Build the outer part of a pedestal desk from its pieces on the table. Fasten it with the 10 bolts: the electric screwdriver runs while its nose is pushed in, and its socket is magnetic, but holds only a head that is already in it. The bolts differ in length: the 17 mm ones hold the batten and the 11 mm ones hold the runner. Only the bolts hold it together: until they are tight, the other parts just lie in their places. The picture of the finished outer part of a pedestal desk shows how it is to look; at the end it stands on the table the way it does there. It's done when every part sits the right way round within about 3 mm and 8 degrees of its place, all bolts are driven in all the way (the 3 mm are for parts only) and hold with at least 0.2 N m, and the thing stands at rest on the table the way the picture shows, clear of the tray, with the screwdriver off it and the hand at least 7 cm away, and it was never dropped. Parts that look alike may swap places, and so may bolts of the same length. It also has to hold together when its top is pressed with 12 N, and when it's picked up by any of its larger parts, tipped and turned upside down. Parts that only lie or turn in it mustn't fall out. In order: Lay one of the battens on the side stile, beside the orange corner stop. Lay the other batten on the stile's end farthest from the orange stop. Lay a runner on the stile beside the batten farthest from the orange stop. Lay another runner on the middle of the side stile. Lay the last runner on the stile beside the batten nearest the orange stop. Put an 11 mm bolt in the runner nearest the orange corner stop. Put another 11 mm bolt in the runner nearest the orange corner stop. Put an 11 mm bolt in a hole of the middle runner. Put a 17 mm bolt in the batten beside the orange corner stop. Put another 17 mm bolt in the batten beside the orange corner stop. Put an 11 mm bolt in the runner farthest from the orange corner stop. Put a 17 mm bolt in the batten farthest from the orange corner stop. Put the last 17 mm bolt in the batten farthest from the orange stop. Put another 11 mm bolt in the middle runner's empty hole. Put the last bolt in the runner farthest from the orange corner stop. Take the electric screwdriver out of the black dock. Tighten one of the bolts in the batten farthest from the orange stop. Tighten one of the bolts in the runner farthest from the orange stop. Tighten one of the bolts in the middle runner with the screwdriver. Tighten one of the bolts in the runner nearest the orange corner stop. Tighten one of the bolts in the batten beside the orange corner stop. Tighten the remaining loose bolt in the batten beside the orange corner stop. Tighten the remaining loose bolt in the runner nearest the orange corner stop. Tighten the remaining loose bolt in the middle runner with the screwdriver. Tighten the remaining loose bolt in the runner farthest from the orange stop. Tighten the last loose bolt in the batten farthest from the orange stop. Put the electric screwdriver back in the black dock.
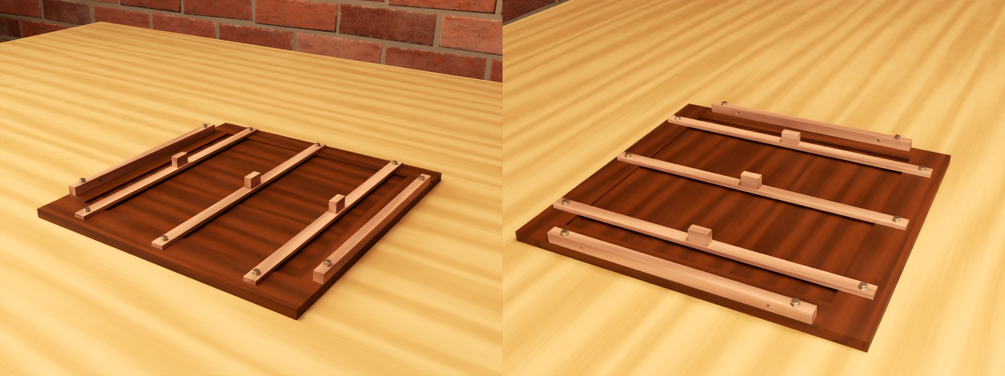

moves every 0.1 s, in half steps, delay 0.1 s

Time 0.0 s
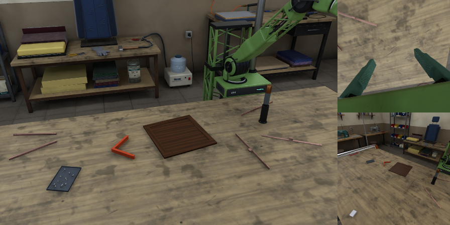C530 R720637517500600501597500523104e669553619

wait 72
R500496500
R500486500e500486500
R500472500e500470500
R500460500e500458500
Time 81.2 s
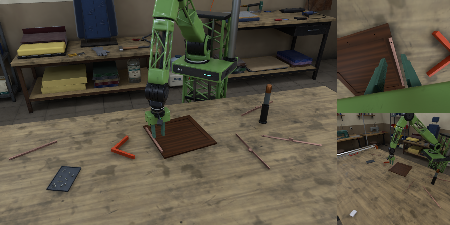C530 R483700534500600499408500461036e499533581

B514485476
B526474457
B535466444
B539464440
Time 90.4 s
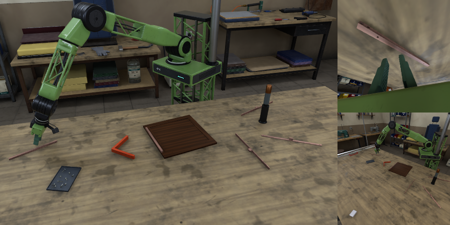C530 R326714541463593503503504400027e403567592

R497502484505470482497
R500504484506468479500
R498504483506466479500
R498504483504466478500
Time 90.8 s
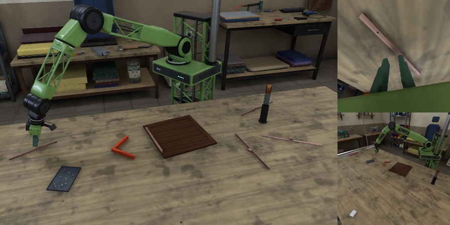C530 R325714537476597500526506404024e399570594

R500506482507462475500
R500508482506460473500
R500512482503462476503
R498516489503472482503
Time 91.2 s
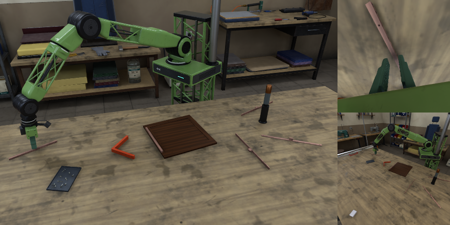C530 R325716533494600500552503415024e395577594

R499518493501484489494
R500520497500492494500
R500512500
R500508500
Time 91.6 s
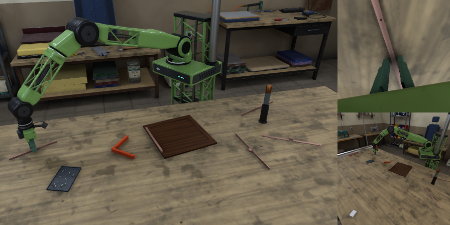C530 R325719532501600500562499421022e392585594

hold
R500502500500500500478
hold
hold
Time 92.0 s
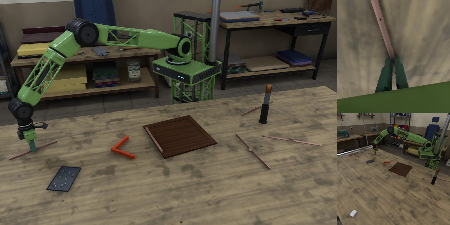C530 R325720532501600500562499421009e391585594

hold
hold
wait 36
R500492500
R500482500
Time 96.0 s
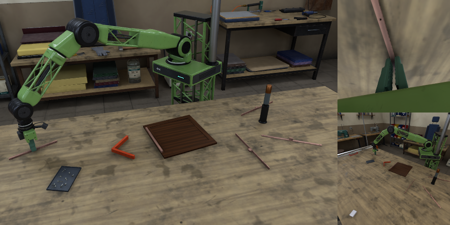C530 R325720532501600500562499421008e391585594

R500464500
R500448500
R500436500
R500436500
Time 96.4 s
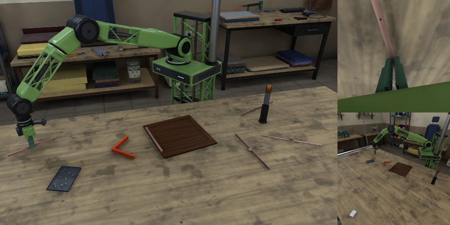C530 R325713532501600500562499421008e393580595

R500448500
R500466500
R500484500
hold
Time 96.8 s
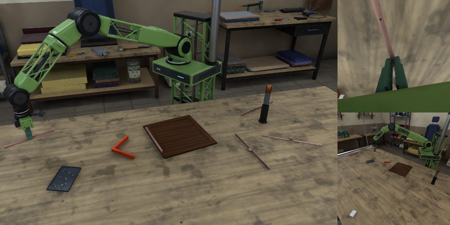C530 R325702532501600500562499421008e395573597

hold
hold
hold
B498501500
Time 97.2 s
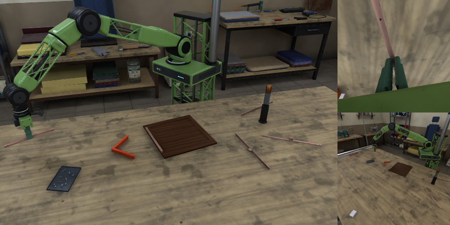C530 R325701532501600500562499421008e395573597

B493504501
B486509503
B478514505
B471518506
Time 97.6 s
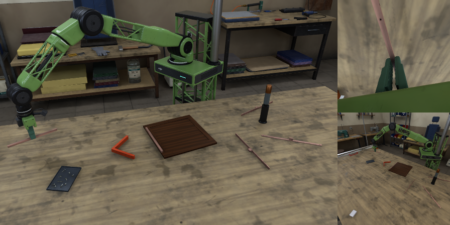C530 R330702531501600500562499422008e398573597

B464523507
B458527509
B453530510
R500498500 B449533511
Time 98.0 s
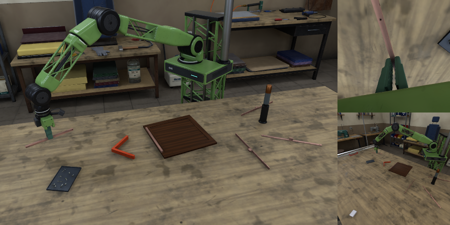C530 R354702531501600500564499423008e418573599

B446536511
B444538512
B442540512
B442541512
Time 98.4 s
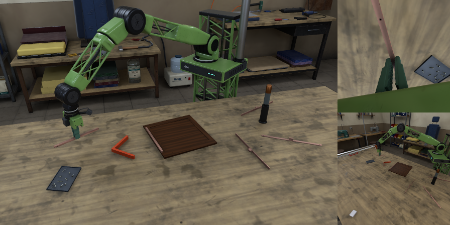C530 R387701532501600500567499425008e449573601

B442542513
B444541513
B446540512
B450538511
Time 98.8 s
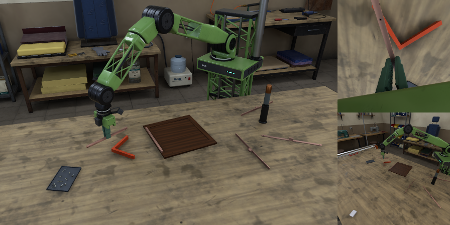C530 R425701532501600500569500428008e483573604

B454535510
B459532509
B465529508
B470524507
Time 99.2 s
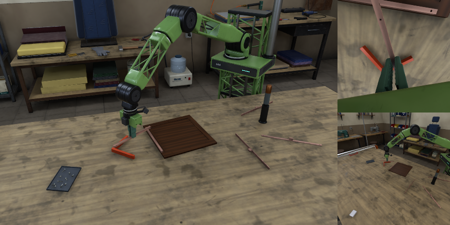C530 R454701533501600500571500430008e512573606

B476519505
B483514503
B490508502
hold
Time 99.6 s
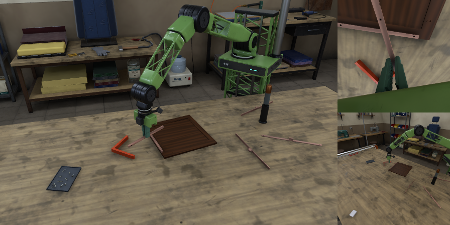C530 R469701533501600500572500431008e527573608

hold
hold
hold
hold
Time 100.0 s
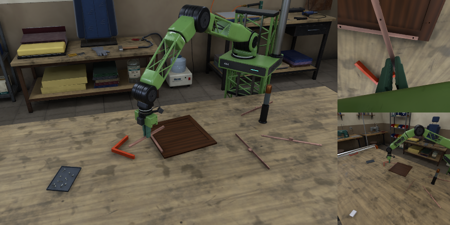C530 R469701533501600500572499431008e528573608

hold
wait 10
R496500501501496504500
R489502502502490511500
R476506503506480522500
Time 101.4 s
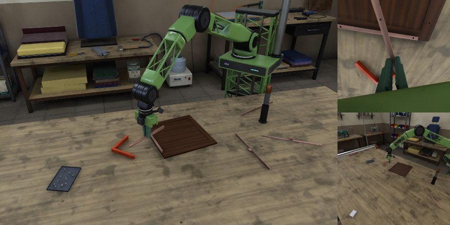C530 R469701533500600501573500432008e529573608

R463508503508470533500
R456508504510466539500
R454504503510464542500
R456504501510462542500
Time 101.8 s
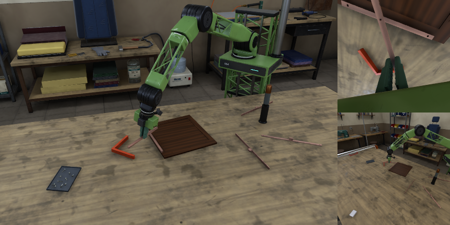C530 R462703534479598504583520447008e532572606

R462504502509464537500
R463504500506468534500
R465504499506470532500
R469504498508472530500
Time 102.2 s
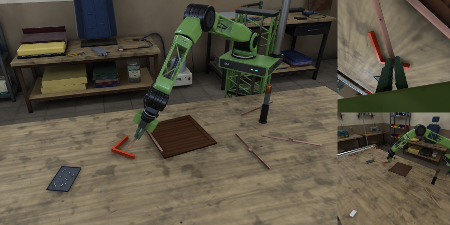C530 R453704534453588501585545471008e534571604

R470502499508472530500
R470502497507472529500
R472500498505474527500
R473500497505474527500
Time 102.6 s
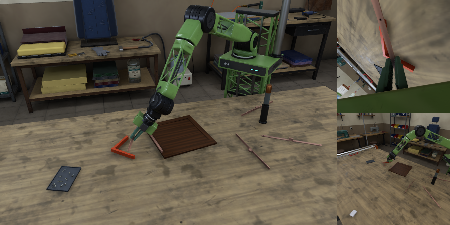C530 R447704534436577494577563492008e535572604

R473500497505474527500
R475502496505474527500
R478508496506476524500
R483514496504480520500
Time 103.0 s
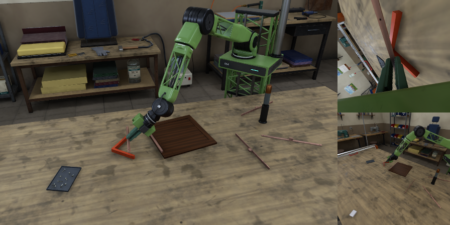C530 R441704533425564484563577508008e533575604

R490522498502488511500
R496526498500494506500
R499526498
R500524500
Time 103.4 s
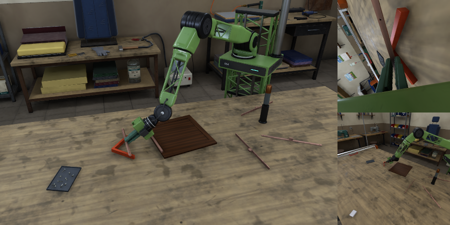C530 R439708533421557477554582516008e530580603

R500518500
R500512500
R500506500
R500502500500500500516
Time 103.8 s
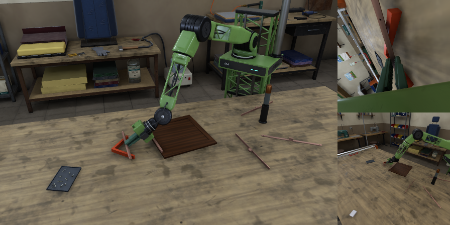C530 R438712533421556477554583516008e530583602

hold
hold
hold
hold
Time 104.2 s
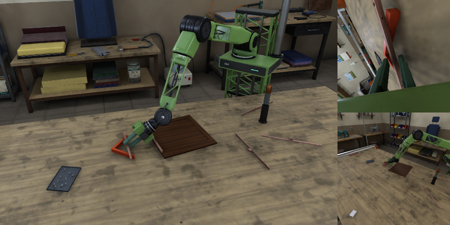C530 R438713533421556477554583516024e530584602

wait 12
R503498500
R508496503
R514490507500500497500
R518486511503500492500
